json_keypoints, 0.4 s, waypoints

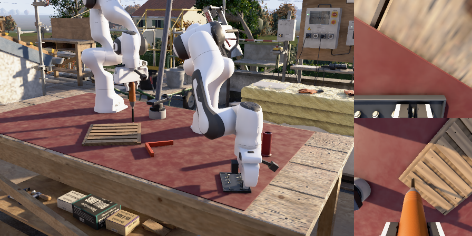R 232 7 975, 0 1 -100, 98 -18 0, 35. L 546 781 776, 0 0 -100, 85 53 0, 10. Camera 1625 1195 1341, -80 -52 -28, -55 84 1
{"right": {"points": [231.3, 5.6, 1094.8, 204.7, 11.8, 974.8, 258.5, 2.0, 974.8]}, "left": {"points": [546.0, 780.5, 896.2, 559.4, 788.9, 776.3, 533.6, 772.8, 776.1]}}

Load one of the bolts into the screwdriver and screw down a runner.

{"right": {"points": [232.0, 7.4, 1093.7, 210.0, 11.3, 973.7, 254.1, 3.3, 973.7]}}
